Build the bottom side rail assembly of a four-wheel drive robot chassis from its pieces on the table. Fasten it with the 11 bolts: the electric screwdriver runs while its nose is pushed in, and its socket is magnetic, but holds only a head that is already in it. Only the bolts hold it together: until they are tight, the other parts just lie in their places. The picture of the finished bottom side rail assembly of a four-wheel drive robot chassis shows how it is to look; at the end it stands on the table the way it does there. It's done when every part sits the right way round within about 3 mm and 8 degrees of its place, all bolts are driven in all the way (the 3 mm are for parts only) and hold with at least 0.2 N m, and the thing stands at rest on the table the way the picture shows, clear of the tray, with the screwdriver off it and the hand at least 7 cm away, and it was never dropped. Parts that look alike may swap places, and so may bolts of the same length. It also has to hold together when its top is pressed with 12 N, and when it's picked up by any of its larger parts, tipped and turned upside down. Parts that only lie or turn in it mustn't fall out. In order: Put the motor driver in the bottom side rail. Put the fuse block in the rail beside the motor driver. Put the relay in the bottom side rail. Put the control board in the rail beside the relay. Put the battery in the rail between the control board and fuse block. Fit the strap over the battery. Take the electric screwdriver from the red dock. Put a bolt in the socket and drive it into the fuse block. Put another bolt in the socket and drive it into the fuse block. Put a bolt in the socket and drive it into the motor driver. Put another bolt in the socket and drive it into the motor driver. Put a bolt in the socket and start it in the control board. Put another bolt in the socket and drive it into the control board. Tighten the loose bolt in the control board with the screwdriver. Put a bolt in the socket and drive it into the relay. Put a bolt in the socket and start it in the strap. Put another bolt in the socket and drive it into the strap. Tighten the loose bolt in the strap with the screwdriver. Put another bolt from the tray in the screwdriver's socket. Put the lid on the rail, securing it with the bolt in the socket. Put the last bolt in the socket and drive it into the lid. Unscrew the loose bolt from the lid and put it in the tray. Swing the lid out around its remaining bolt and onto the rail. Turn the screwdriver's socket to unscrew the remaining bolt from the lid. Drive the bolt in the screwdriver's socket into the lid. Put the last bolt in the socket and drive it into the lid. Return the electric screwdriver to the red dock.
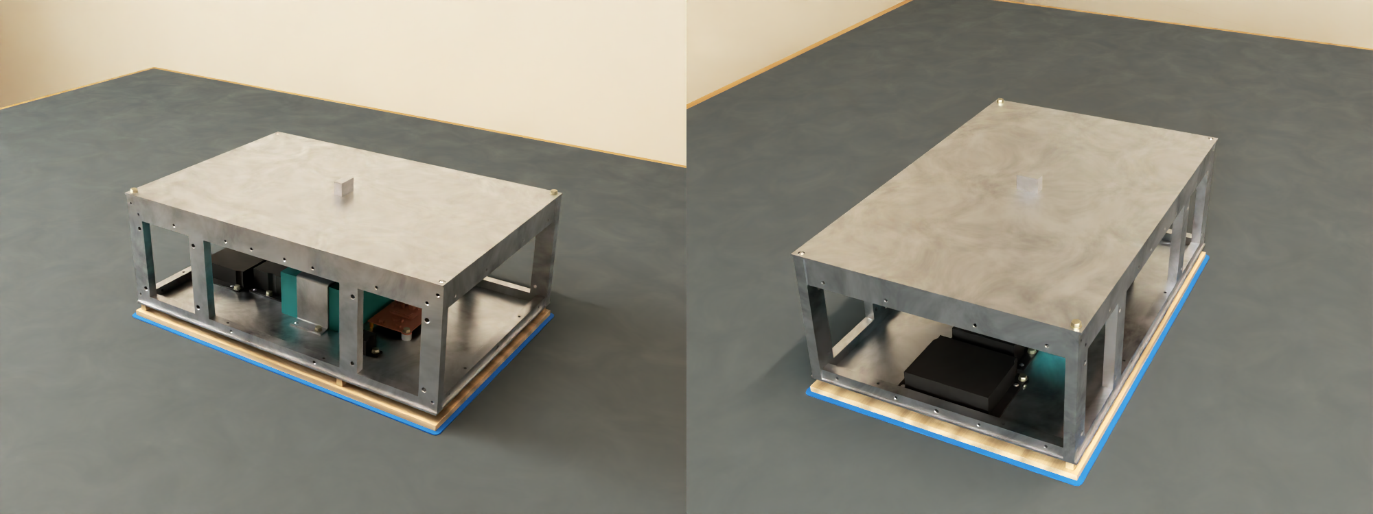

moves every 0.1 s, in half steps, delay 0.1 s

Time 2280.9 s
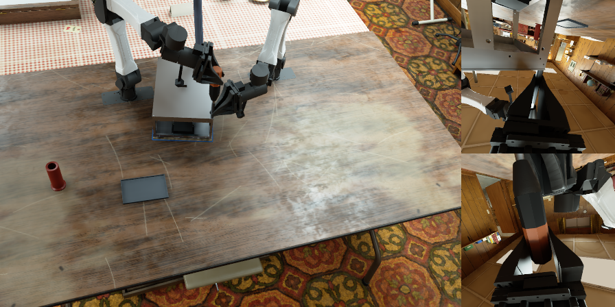C551 R515752526597525491509499600036 L512794527412508452548500412011

hold
hold
hold
hold
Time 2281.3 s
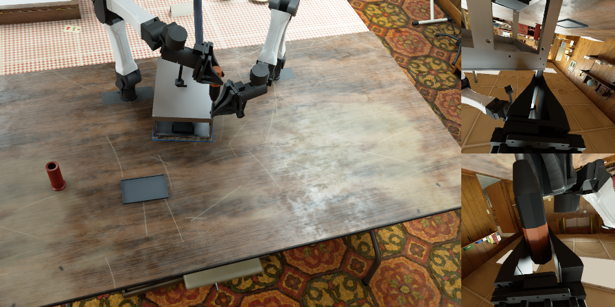C551 R515752526597525491509499600036 L512794527412508452548501412011

hold
hold
hold
hold
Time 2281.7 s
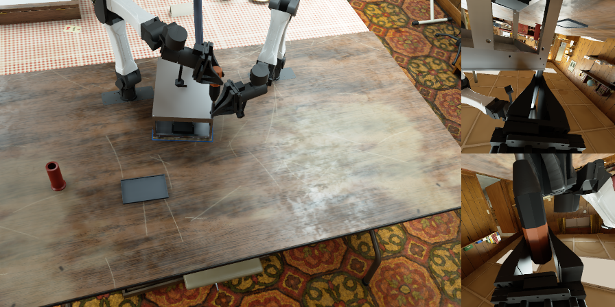C551 R515752526597525492509499600036 L512794527412508452548501412011

hold
hold
hold
hold
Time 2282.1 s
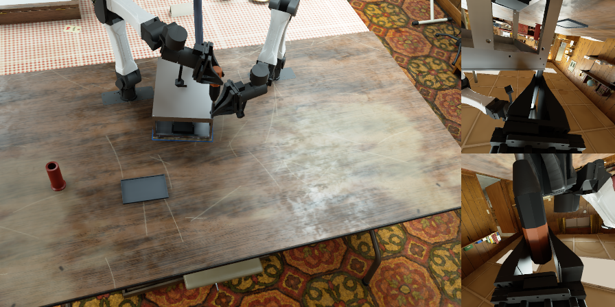C551 R515752526597525492509499600036 L512794527412508452548501412011

hold
hold
hold
hold
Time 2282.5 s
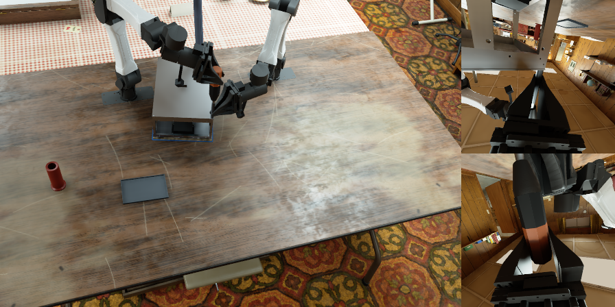C551 R515752526597525492509499600036 L512794527412508452548501412011

hold
hold
hold
hold
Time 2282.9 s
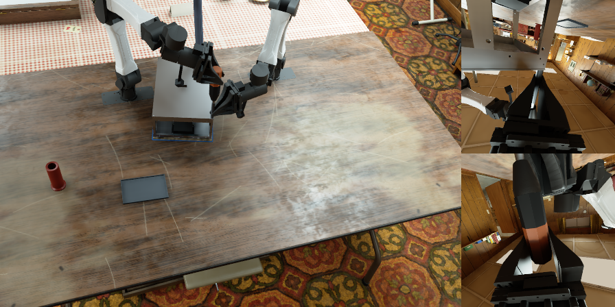C551 R515752526597525492509499600036 L512794527412508452548501412011

hold
hold
hold
hold
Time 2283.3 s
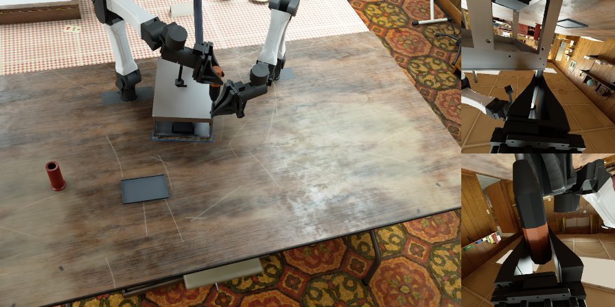C551 R515752526597525492509499600036 L512794527412508452548501412011

hold
hold
hold
hold
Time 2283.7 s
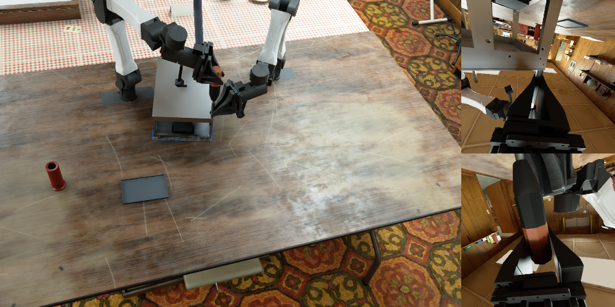C551 R515752526597525492509499600036 L512794527412508452548501412011

hold
hold
hold
hold
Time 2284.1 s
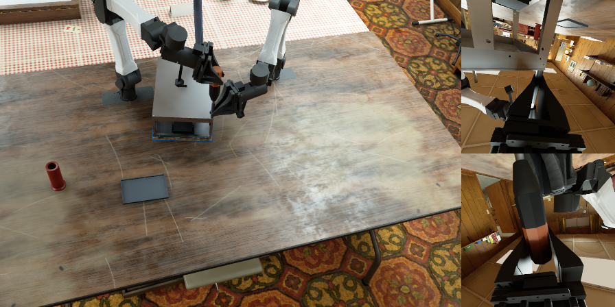C551 R515752526597525492509499600036 L512794527412508452548501412011

hold
hold
hold
hold
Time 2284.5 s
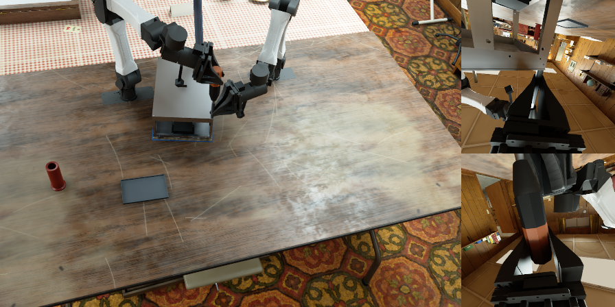C551 R515752526597525492509499600036 L512794527412508452548501412011

R505478494493500492500
R499494484495504497500
R495512479500508504500
R491532478504512511500
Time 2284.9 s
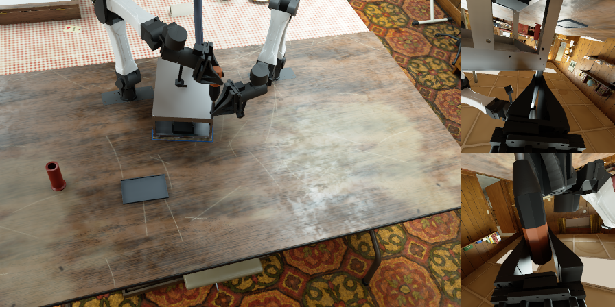C551 R515752526597525492509499600036 L512794527412508452548501412011

R488548485509512518500
R485562499515510523500
R484568519520504528500
R483570538522498527500
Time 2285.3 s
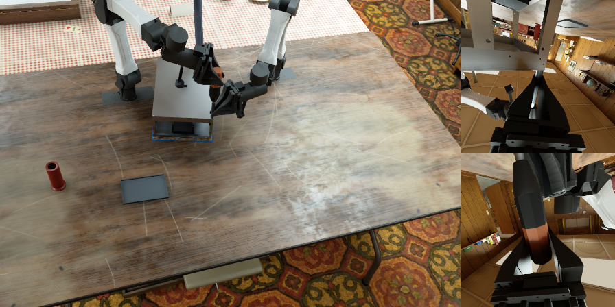C551 R515753526596525492508499600036 L512794527413508452548501412011

R481564551524492523500
R483548561524486514500
R486532563522482509500
R491514563518478505500
